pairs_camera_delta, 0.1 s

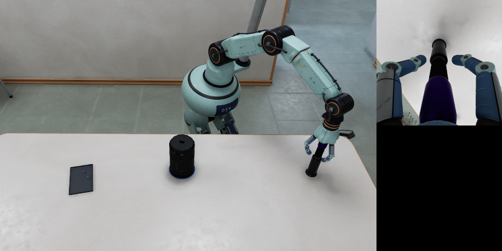R 535 112 1361, -3 74 67, -63 51 -59, 54, tips 0 -35 147, 30 17 146, -30 17 146. Base. Camera 1109, 1 -75 -66

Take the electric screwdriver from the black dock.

position x=+1 y=+3 z=+3 rotation rx=-0.1 ry=+0.0 rz=-0.1 grip=-1 thumb thumb_x=+0 thumb_y=+0 thumb_z=+0 index index_x=+0 index_y=+0 index_z=+0 middle middle_x=+0 middle_y=+0 middle_z=+0 | base forward=+0 left=+0 turn_left=+0.0
